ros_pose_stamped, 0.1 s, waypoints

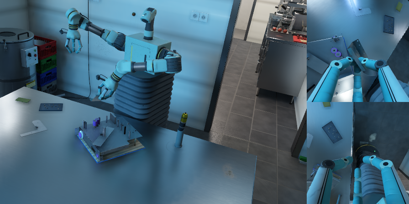R 356 -371 355, -1 0 -100, -98 17 1, 30, tips 0 -23 147, 20 11 146, -20 11 146. L 525 53 219, 29 -42 -86, -12 -91 41, 0, tips 0 8 145, 5 -4 143, -6 -4 143. Base. Camera 1665 1145 1025, -75 -48 -46, -58 81 11
right_pose: {position: {x: 0.3556, y: -0.3706, z: 0.3548}, orientation: {x: 0.643, y: -0.766, z: -0.002, w: 0.003}}
right_gripper: {position: 0.0296}
right_thumb: {thumb_x: 0.0000, thumb_y: -0.0229, thumb_z: 0.1465}
right_index: {index_x: 0.0200, index_y: 0.0114, index_z: 0.1465}
right_middle: {middle_x: -0.0195, middle_y: 0.0112, middle_z: 0.1463}
left_pose: {position: {x: 0.5247, y: 0.0529, z: 0.2194}, orientation: {x: 0.963, y: -0.025, z: 0.157, w: 0.215}}
left_gripper: {position: 0.0000}
left_thumb: {thumb_x: 0.0000, thumb_y: 0.0079, thumb_z: 0.1445}
left_index: {index_x: 0.0049, index_y: -0.0040, index_z: 0.1433}
left_middle: {middle_x: -0.0060, middle_y: -0.0044, middle_z: 0.1432}
base: {forward: 0.0000, left: 0.0000, turn_left: 0.000}

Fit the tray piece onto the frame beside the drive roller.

right_pose: {position: {x: 0.3554, y: -0.3699, z: 0.3552}, orientation: {x: 0.642, y: -0.767, z: -0.002, w: 0.000}}
right_gripper: {position: 0.0291}
right_thumb: {thumb_x: 0.0000, thumb_y: -0.0225, thumb_z: 0.1463}
right_index: {index_x: 0.0196, index_y: 0.0112, index_z: 0.1464}
right_middle: {middle_x: -0.0198, middle_y: 0.0113, middle_z: 0.1464}
left_pose: {position: {x: 0.5980, y: 0.0931, z: 0.1913}, orientation: {x: 0.991, y: -0.104, z: 0.076, w: 0.046}}
left_thumb: {thumb_x: 0.0000, thumb_y: -0.0044, thumb_z: 0.1372}
left_index: {index_x: -0.0089, index_y: 0.0054, index_z: 0.1337}
left_middle: {middle_x: 0.0078, middle_y: 0.0039, middle_z: 0.1337}
base: {forward: 0.0001, left: -0.0006, turn_left: 0.000}
